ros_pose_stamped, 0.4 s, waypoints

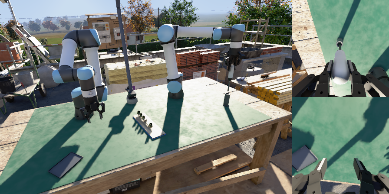R 439 -339 172, -1 0 -100, -17 99 0, 60. L 410 685 319, 2 0 -100, -17 -99 0, 32. Camera 1313 -317 676, -85 29 -43, 35 94 -5
right_pose: {position: {x: 0.4393, y: -0.3389, z: 0.1718}, orientation: {x: 0.086, y: -0.996, z: -0.001, w: 0.004}}
right_gripper: {position: 0.0599}
left_pose: {position: {x: 0.4101, y: 0.6847, z: 0.3189}, orientation: {x: 0.996, y: -0.087, z: 0.008, w: 0.001}}
left_gripper: {position: 0.0317}

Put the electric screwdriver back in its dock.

right_pose: {position: {x: 0.4394, y: -0.3391, z: 0.1719}, orientation: {x: 0.086, y: -0.996, z: -0.001, w: 0.004}}
left_pose: {position: {x: 0.4101, y: 0.6876, z: 0.2524}, orientation: {x: 0.996, y: -0.086, z: 0.008, w: 0.002}}
left_gripper: {position: 0.0218}
